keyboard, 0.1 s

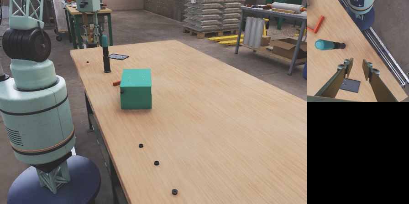R -387 349 1549, 1 100 -2, -93 2 38, 40. Base. Camera 538, 0 46 89, 100 0 0

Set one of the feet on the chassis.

> a10 f16 w12 q1 x4
